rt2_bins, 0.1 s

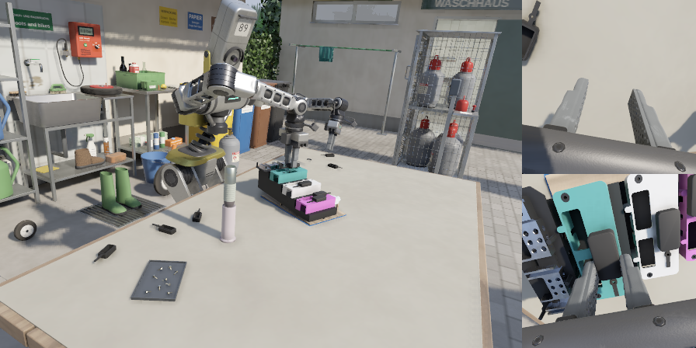R 451 -110 153, 0 0 -100, 91 -41 0, 25. L 443 349 122, -1 -30 -95, 10 -95 30, 45. Base. Camera 960 -1260 526, -46 83 -32, 86 50 7

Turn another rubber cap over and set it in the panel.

0 128 128 128 128 128 128 221 130 143 121 142 125 112 151 128 128 128
